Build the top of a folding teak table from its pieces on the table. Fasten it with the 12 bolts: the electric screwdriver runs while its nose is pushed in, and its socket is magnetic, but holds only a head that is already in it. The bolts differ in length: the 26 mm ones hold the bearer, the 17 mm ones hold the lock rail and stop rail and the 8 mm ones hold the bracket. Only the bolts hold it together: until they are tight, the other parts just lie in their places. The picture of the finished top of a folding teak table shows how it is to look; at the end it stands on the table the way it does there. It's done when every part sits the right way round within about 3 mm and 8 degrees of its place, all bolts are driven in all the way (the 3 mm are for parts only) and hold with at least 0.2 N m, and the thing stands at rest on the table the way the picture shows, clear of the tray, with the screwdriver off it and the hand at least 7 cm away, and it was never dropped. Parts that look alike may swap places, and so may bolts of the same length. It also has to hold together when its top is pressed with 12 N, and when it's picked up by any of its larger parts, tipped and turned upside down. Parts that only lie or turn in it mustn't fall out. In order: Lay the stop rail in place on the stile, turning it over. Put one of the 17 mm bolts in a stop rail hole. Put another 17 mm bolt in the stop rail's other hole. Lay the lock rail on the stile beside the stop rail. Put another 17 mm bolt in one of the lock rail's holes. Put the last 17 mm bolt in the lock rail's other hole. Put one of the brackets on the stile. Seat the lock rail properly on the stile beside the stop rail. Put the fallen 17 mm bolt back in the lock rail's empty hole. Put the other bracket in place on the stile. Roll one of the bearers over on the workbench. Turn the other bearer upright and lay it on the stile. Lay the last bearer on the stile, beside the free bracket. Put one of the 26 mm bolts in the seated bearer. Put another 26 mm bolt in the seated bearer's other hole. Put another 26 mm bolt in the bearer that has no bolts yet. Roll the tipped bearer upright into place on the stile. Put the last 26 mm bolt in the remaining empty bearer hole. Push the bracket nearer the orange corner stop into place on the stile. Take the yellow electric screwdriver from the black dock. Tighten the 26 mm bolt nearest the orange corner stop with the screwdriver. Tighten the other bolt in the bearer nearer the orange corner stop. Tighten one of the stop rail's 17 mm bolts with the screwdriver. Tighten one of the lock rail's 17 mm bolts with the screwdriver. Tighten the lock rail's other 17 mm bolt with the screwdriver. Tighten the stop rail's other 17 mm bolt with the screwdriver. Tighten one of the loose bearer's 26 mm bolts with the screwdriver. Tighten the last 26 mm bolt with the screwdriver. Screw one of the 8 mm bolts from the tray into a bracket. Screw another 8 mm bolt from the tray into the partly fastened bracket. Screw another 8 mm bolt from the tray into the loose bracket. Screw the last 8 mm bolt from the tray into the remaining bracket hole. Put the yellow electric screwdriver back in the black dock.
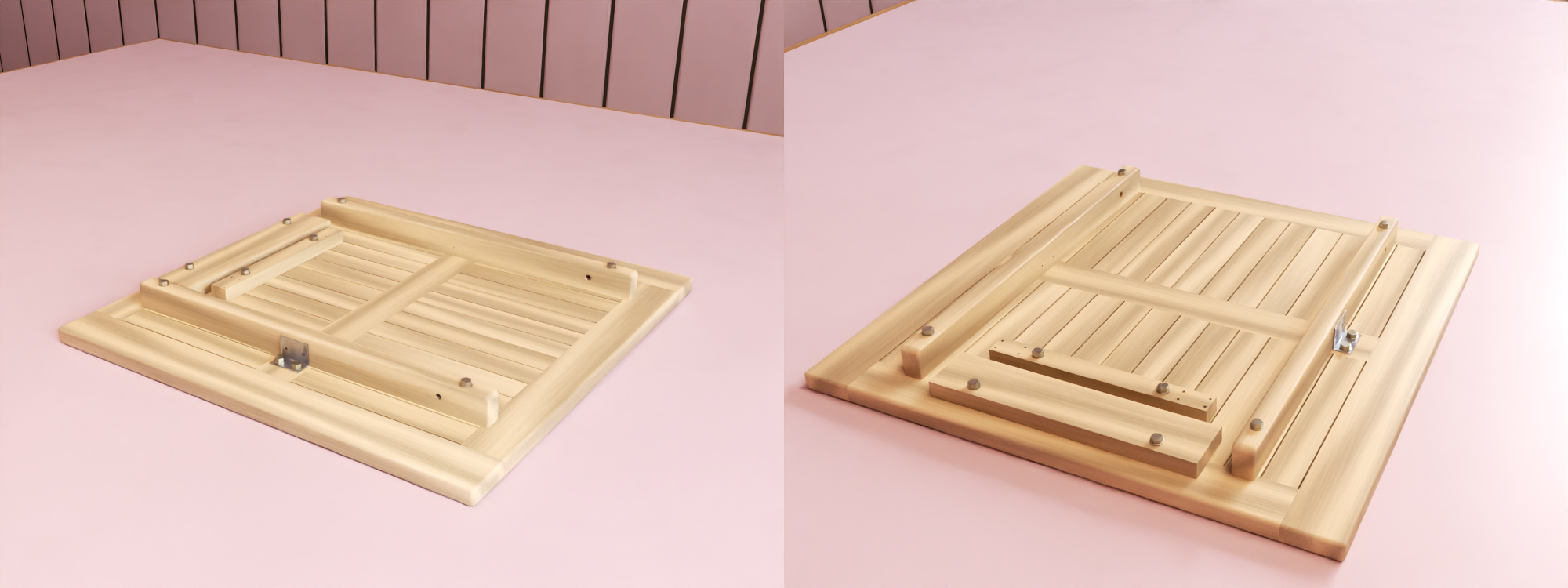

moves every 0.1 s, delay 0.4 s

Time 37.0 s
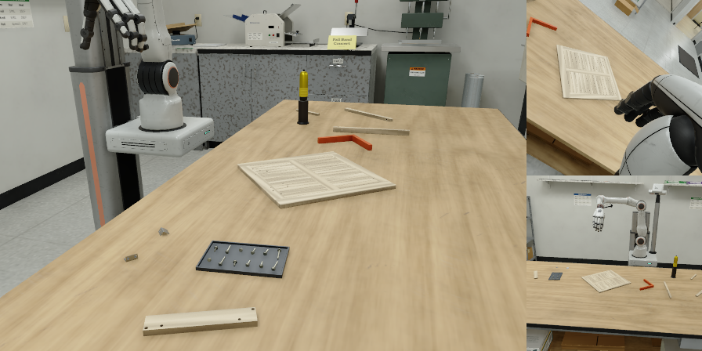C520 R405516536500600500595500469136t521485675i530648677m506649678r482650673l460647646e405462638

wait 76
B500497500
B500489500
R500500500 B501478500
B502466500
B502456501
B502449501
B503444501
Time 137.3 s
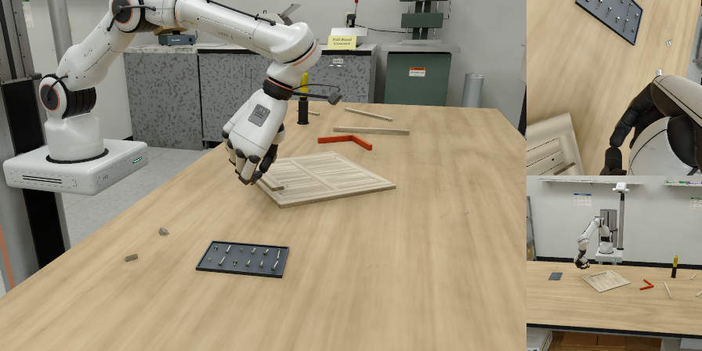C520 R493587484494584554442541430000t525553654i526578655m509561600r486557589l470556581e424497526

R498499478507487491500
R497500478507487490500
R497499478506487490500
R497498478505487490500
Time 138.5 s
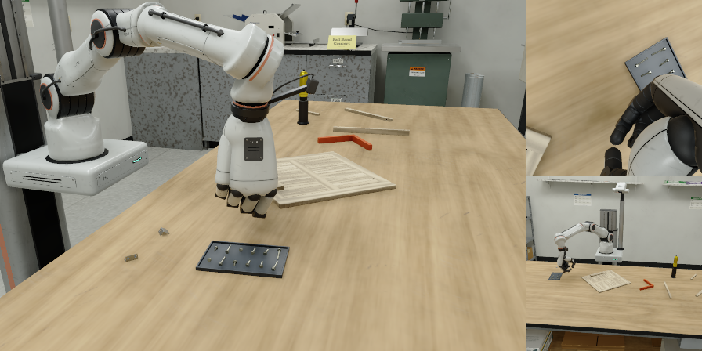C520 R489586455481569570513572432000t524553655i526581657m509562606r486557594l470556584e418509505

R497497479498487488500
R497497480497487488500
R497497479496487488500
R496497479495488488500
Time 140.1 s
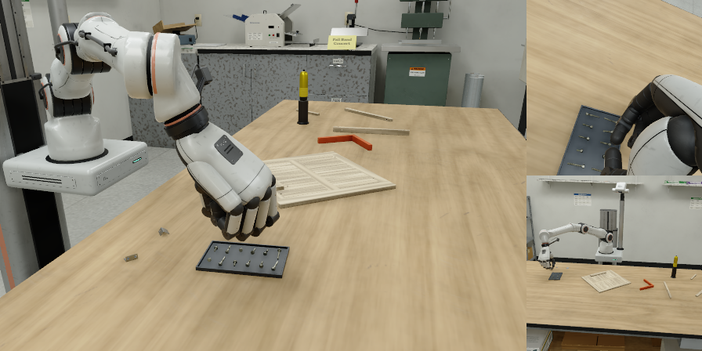C520 R483584414488595530591523466000t524553655i526581657m509562606r486557594l470556584e405516490

R496498487490494495500
R497499492493496497500
R498498495496498498500
hold
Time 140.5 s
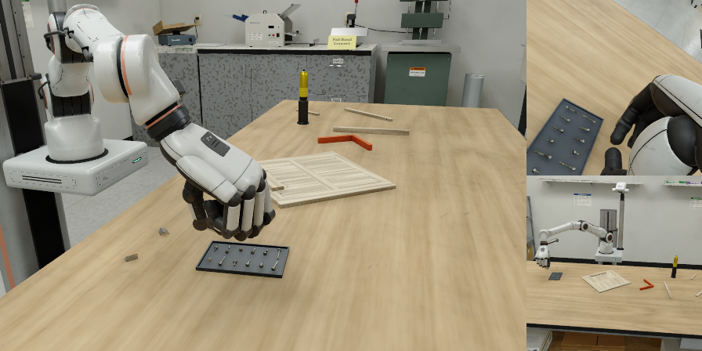C520 R482583404496599510597506477000t524553655i526581657m509562606r486557594l470556584e401511490

hold
hold
hold
hold
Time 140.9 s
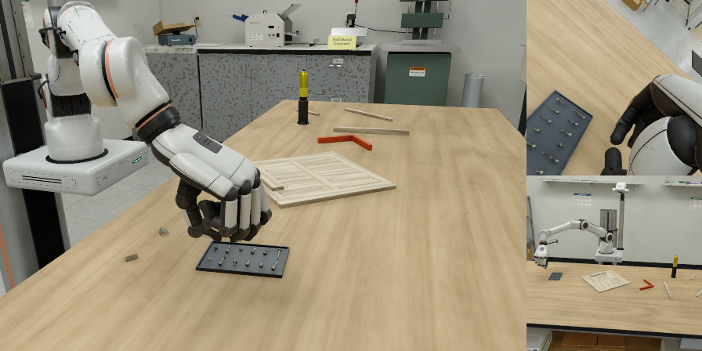C520 R481583400500600501598500482000t524553655i526581657m509562606r486557594l470556584e399508491

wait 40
R500499502
R506504507504502500500
R513510514509504499500
R517514518511505499500
R518513518511505500500
R518512518511505500500
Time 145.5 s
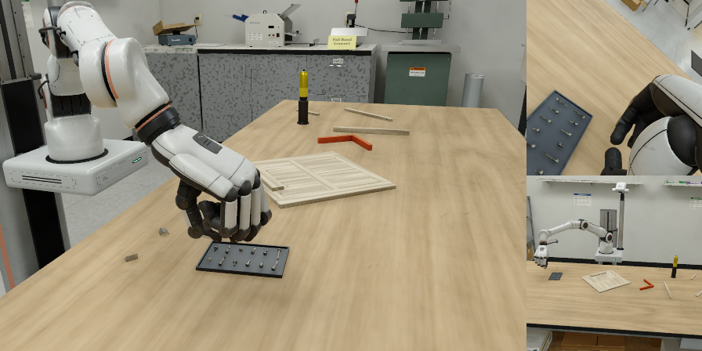C520 R481583400500600501598500482000t524553655i526581657m509562606r486557594l470556584e398508491

R516513516511505499500
R510508511507504499500
hold
hold
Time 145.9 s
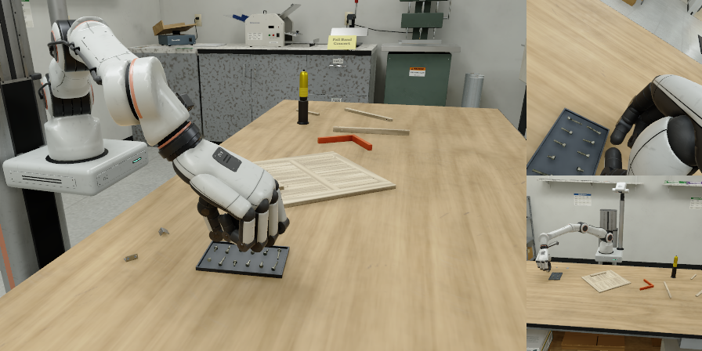C520 R489589408501598518597504475000t524553655i526581657m509562606r486557594l470556584e402515489

hold
R500499501
hold
hold
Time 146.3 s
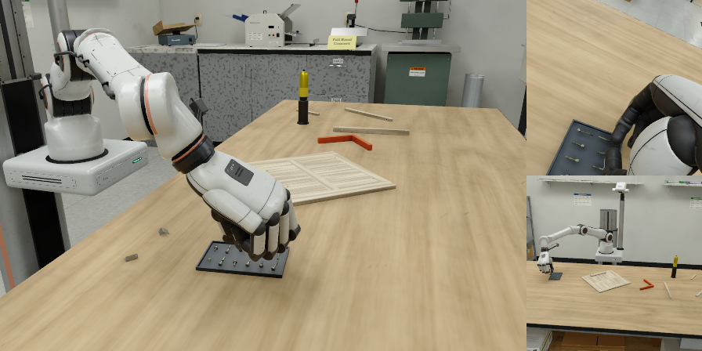C520 R493592412503596526595505471000t524553655i526581657m509562606r486557594l470556584e405519488

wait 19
R501502508500499500500
R504506516
R506509521500499500500
R505509521500498500500
R503510516
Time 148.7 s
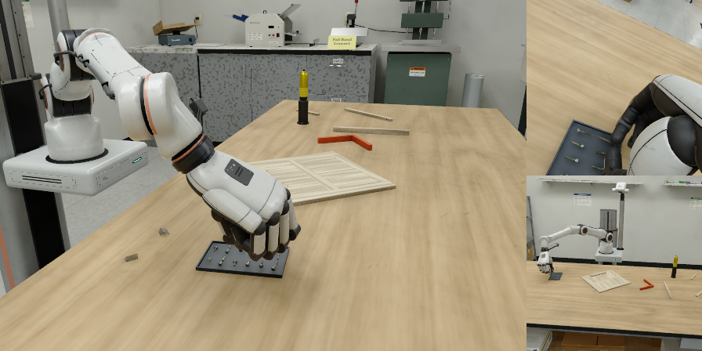C520 R493592412503596526596505471000t524553655i526581657m509562606r486557594l470556584e404519488

R502509510
R501508505
R500506503
R499503501
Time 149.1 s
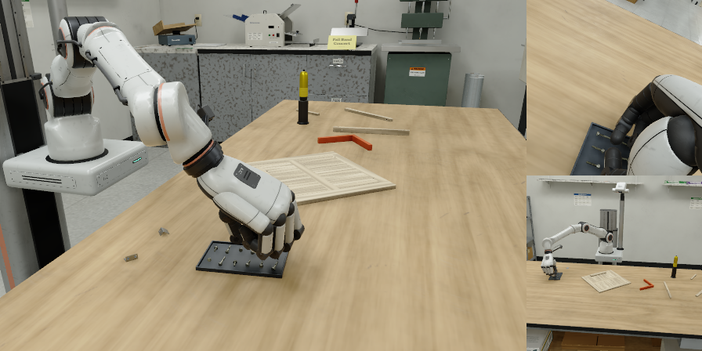C520 R495596420502596527596505473000t524553655i526581657m509562606r486557594l470556584e405513492

hold
hold
hold
hold
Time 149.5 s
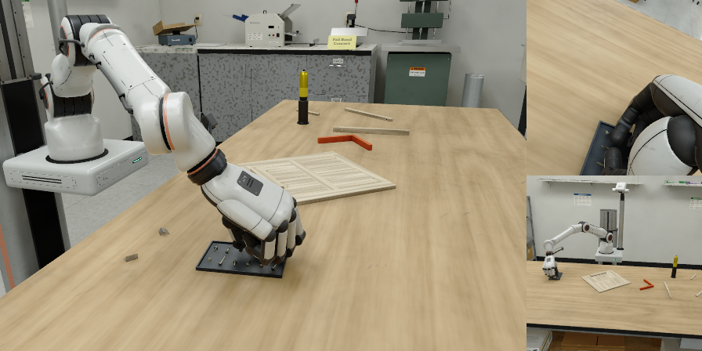C520 R496601422502596527596505474000t524553655i526581657m509562606r486557594l470556584e406512492

R500499501
hold
hold
R499499501
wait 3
R499500501
R499501501
R500501501
R500501501
R499501501
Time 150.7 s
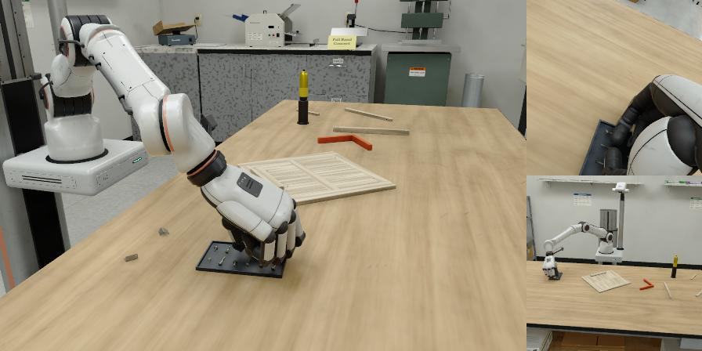C520 R496601422502596527596505473000t524553655i526581657m509562606r486557594l470556584e406512492

R499501501
hold
R500501501t500502500i500499500
Rt500506500i500496501
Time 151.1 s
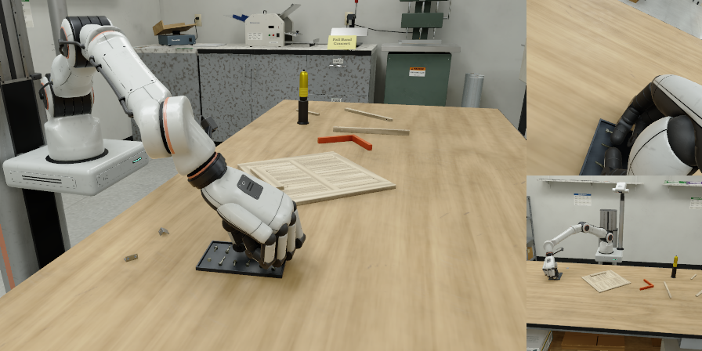C520 R496602422502596527596505473000t524553655i526581657m509562606r486557594l470556584e406513492

Ri500496501
R499501502t500505500i500496501
Rt500500499i500500499m500500499
Rt500501498i500499498m500500496r499500497l500500497
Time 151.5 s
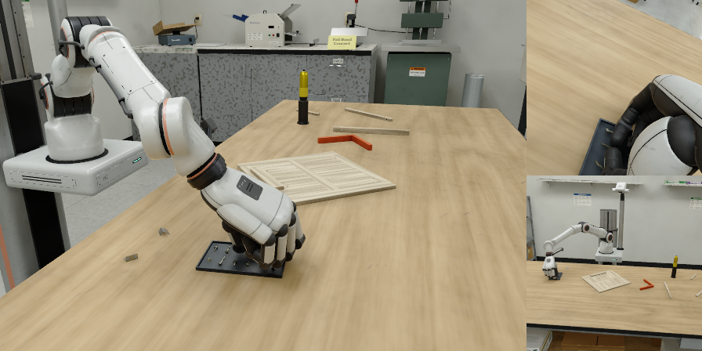C520 R496602422502596526596505473000t524553655i526580656m509562606r486557594l470556584e406513492

Rm500500495r500500496l500500496
Ri500499500m500500495r500500496
Rm500500496r500501496l500501497
Rt501502499m500500497
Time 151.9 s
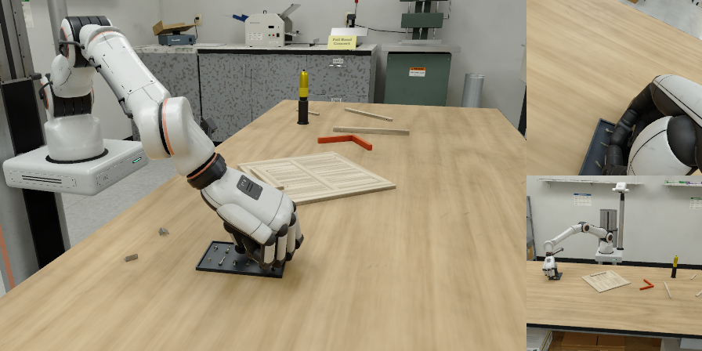C520 R496602422502596526596505473000t524556655i526577657m509562605r486557594l470556584e406513492

Rm500500497r500501497l500501498
hold
hold
hold
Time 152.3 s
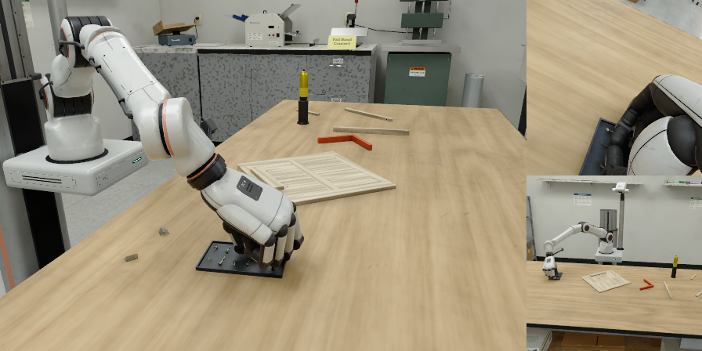C520 R496602422502596526596505473000t524556654i526577656m510562599r486558588l470556580e406513492

hold
R499499501i500499500
R499497501
R500494502
R500489502
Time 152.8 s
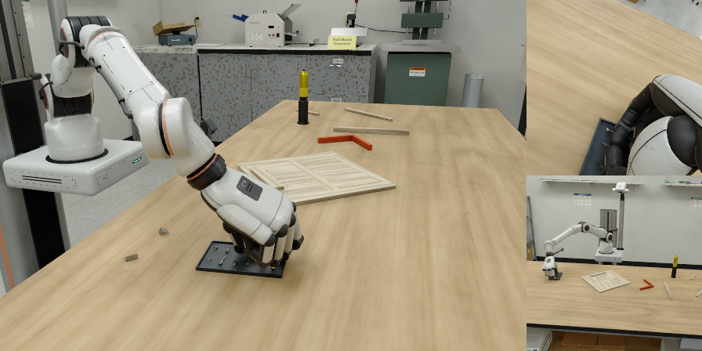C520 R496602422502596526596505473000t525556654i526577656m510562597r486558586l470557578e406513492

R499485501
R499483500
R500485500
R500492501
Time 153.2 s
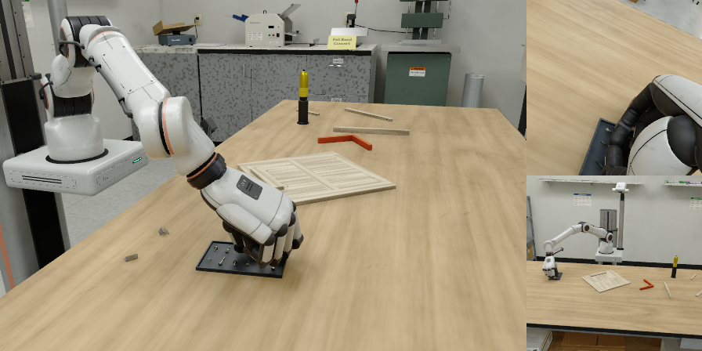C520 R496602422502596527596505473000t525556654i526577656m510562597r486558586l470557578e406513492

hold
hold
Rt500501500
hold
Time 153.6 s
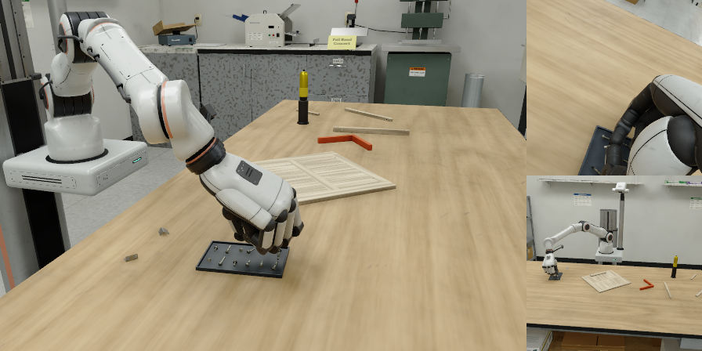C520 R496596422502596526596505473000t525557654i526577656m510562597r486558586l470557578e405511493

hold
hold
hold
hold
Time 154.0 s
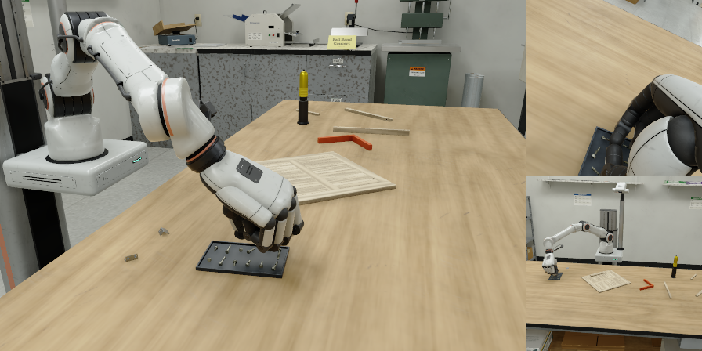C520 R496595422502596527596505473000t525557654i526576656m510562597r486558586l470557578e405511493

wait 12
R499504501
R499510501
R500512501
R500508501
R500504502
hold
hold
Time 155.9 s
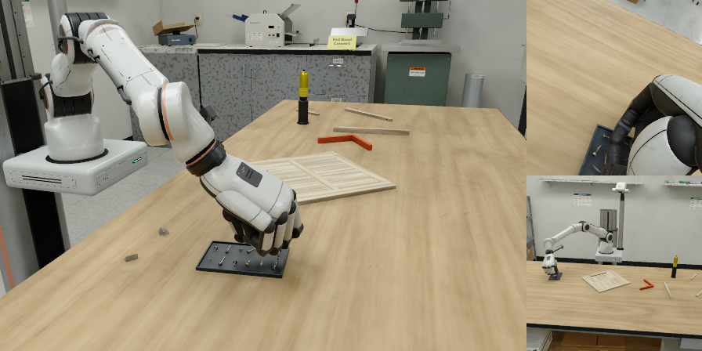C520 R496598422502596527596506473000t525557654i526576656m510562597r486558586l470557578e406512493

R499498500
hold
hold
Rm499500501
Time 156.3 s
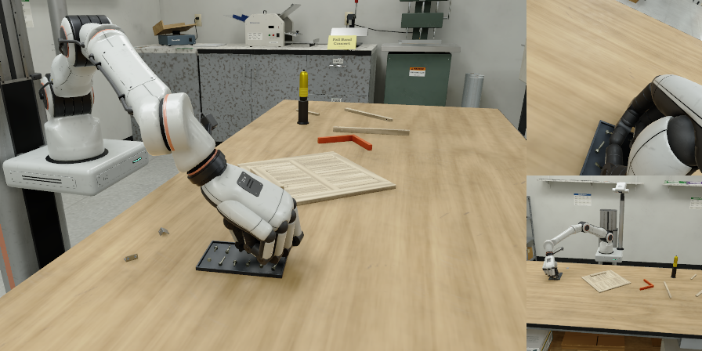C520 R496601422502596527596505473000t525557654i526576656m510562597r486558586l470557578e406512492

Rt500498500i500502500m499500503r500500503l500500502
Rt500495500i500504500m499502505r499501505l500500504
Ri499505501m500502505
Rm500500503r500500503
Rt500498501m500500503r500499502l500499502
hold
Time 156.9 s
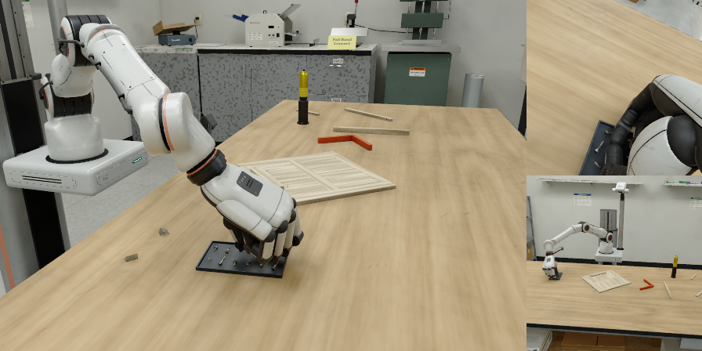C520 R496601422502596527596505473000t525557654i526577656m509562597r486558586l470557578e406512492

Rm500500502r500499502
Rm500499502l501499501
hold
Ri500499499l501500501
hold
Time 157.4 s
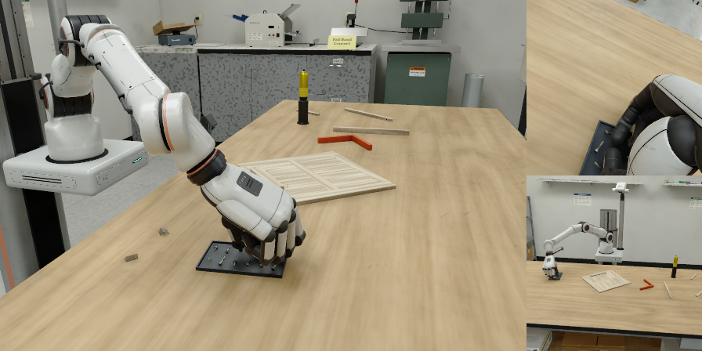C520 R496601422502596527596505473000t525552655i525582657m509563603r486558592l469556583e406512492

R499498500
R498493495
R496487489
R495484486
R495485485
R495485486
R495486487
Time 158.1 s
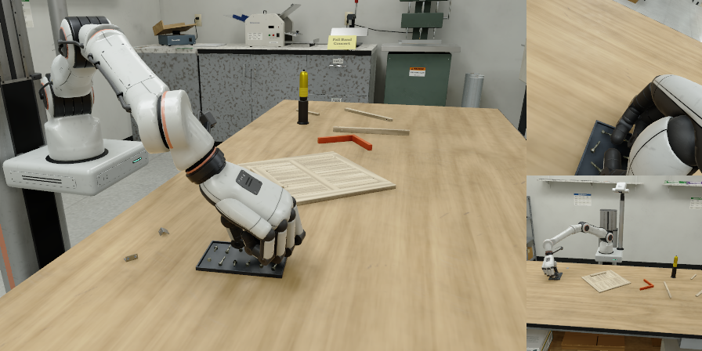C520 R496600421502596526596505473000t525551655i526582657m509561605r486557594l470555585e406513492

R496491492
hold
R500499502
hold
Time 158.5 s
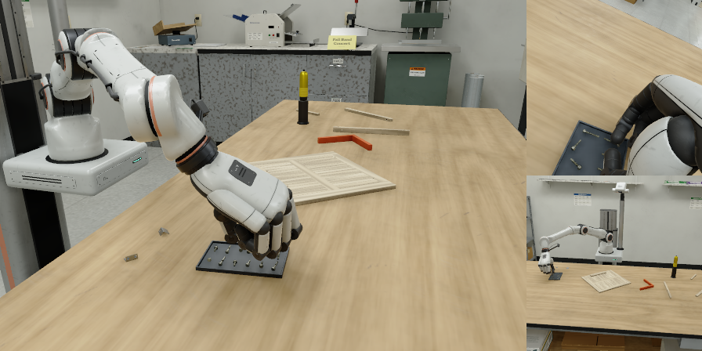C520 R494593413502596527596505473000t525551655i526582657m509561605r486557594l470556585e405519489

hold
hold
hold
hold
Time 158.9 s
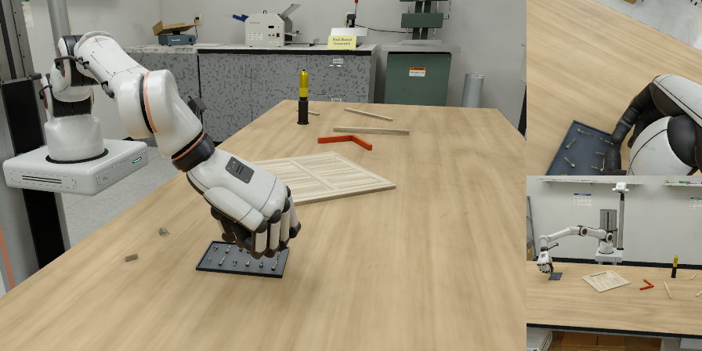C520 R493591412502596527596505473000t525551655i526582657m509561605r486557594l470556585e405522487

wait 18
R499498501
R499487501
R500474501
R500476501
hold
R499499502
hold
hold
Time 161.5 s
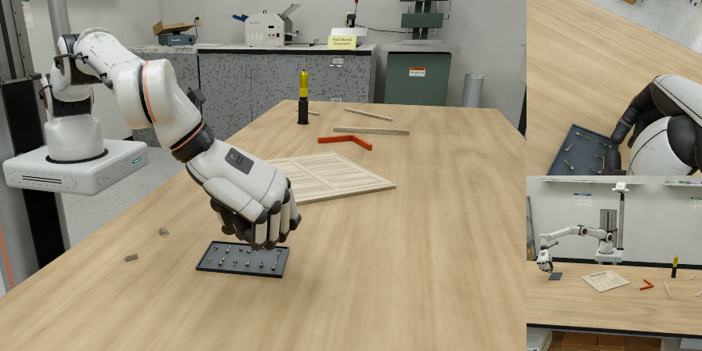C520 R493586412502596527596505473000t525551655i526582657m509561605r486557594l470556585e405521487

hold
B504497500
B516490500
R500500500 B529482500
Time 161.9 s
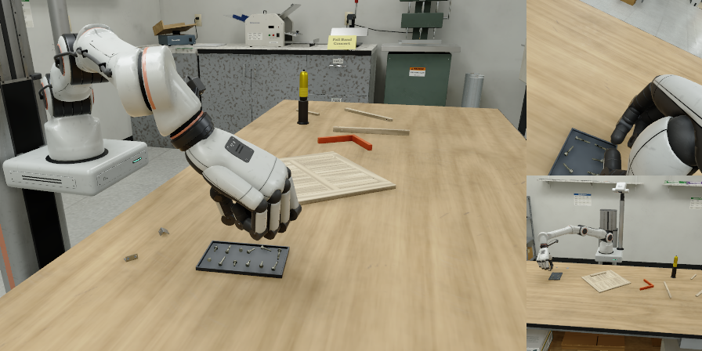C520 R493584412502596527596505473000t525551655i526582657m509561605r486557594l470556585e405521487

B538477500
B539476500
B534479500
B522487500
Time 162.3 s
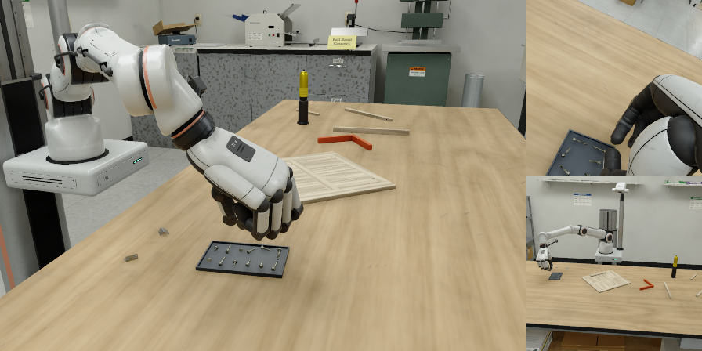C520 R495583410502596526596505473000t525551655i526582657m509561605r486557594l470556585e407521485

hold
hold
hold
hold
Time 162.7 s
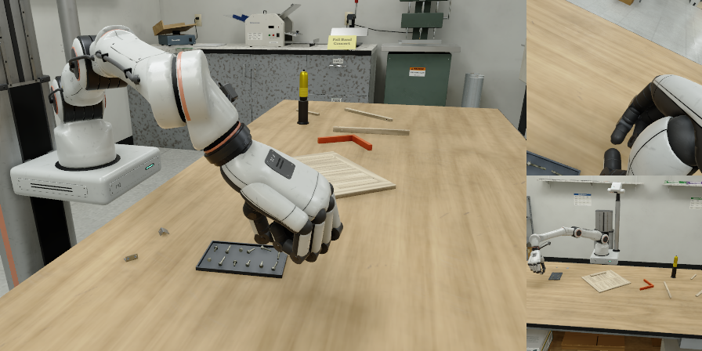C520 R507584396502596527596506473000t525551655i526582657m509561605r486557594l470556585e419521471

hold
hold
hold
hold
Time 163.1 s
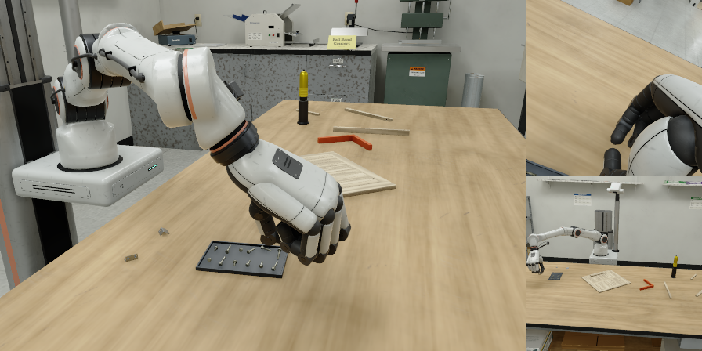C520 R509583394502596527596505473000t525551655i526582657m509561605r486557594l470556585e421521469

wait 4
R493502505500497499500t500501500
R480510511500490499500
R470516516499485498500
R467518517500483498500
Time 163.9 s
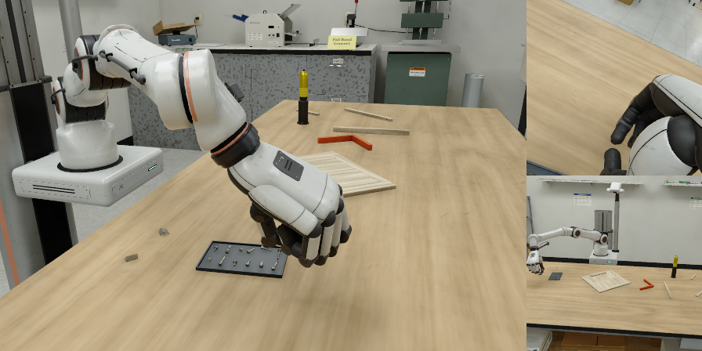C520 R509584394502596527596505473000t525551655i526582657m509561605r486557594l470556585e421521469

R473514515500486498500
R486507508500492499500
R496500503
hold
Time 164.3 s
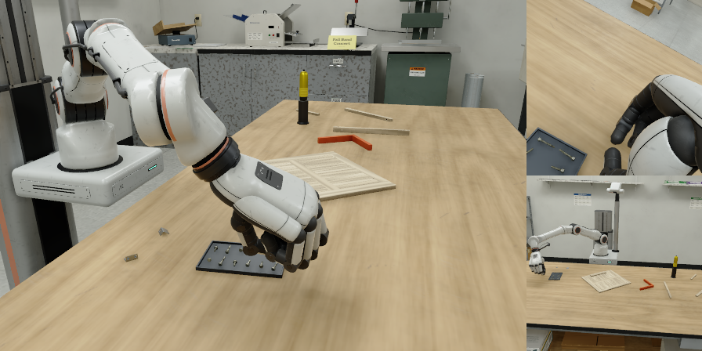C520 R500589398500597526599503489000t525552655i526582657m509561605r486557594l470556585e417515470

R499499501501500501500
hold
hold
hold
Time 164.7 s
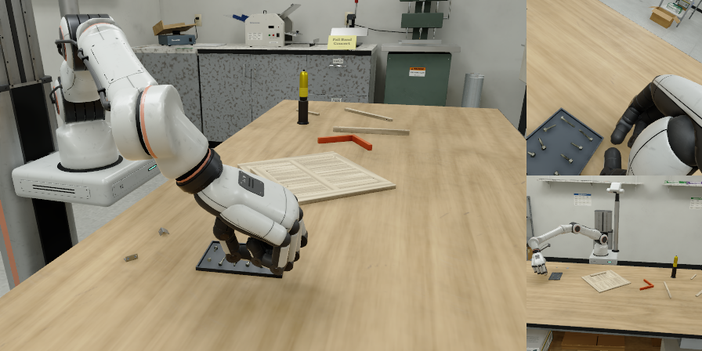C520 R495592401499597525600501500000t525552655i526582657m509561605r486557594l470556585e415512470

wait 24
R500499502
R500502509500501500500
R499507518500502500500
R499509522499502500500
R499508521499502500500
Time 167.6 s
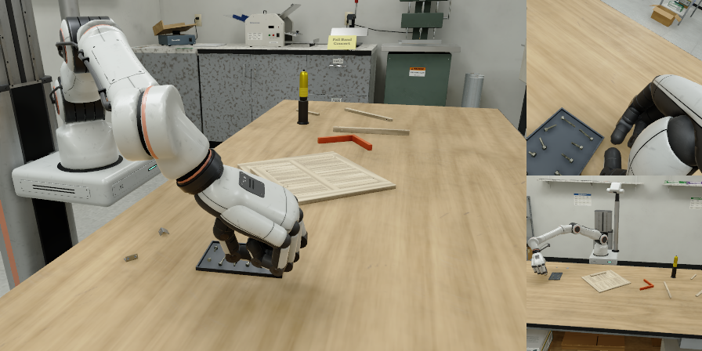C520 R495592401498597526600502500000t525552655i526582657m509561605r486557594l470556585e415513470

R499508516
R499509511500501500500
R499508505
R499506502
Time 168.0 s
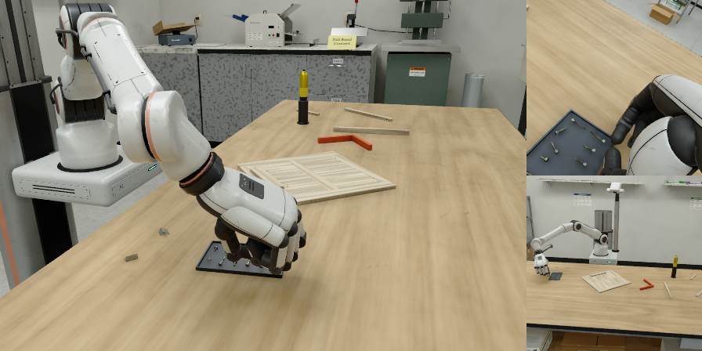C520 R495595407499597526600502497000t525552655i526582657m509561605r486557594l470556585e414506474

R499503501
hold
hold
hold
